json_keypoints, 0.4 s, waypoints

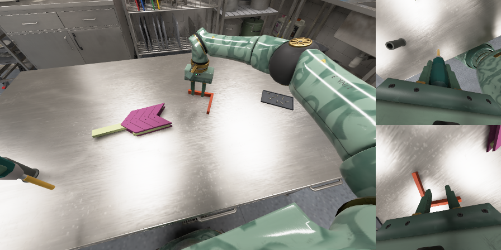R 659 -232 74, -1 1 -100, 54 84 0, 34. L 380 258 272, 0 1 -100, -73 -68 -1, 30. Base. Head -18 52. Camera 185 -27 498, 58 -19 -79, -32 -95 0
{"right": {"points": [661.1, -232.6, 193.7, 644.9, -254.2, 73.7, 673.9, -209.0, 73.7]}, "left": {"points": [379.7, 256.5, 392.2, 361.2, 240.7, 272.1, 397.9, 274.8, 272.4]}, "base": [0.0, 0.0, 0.000], "head": [-0.322, 0.906]}

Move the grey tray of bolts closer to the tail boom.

{"right": {"points": [660.8, -229.8, 194.6, 644.6, -251.8, 74.7, 673.7, -206.6, 74.5]}, "left": {"points": [379.2, 259.8, 392.4, 371.8, 253.8, 272.3, 386.7, 267.7, 272.4]}, "base": [-3.2, -27.8, 0.010], "head": [-0.319, 0.906]}
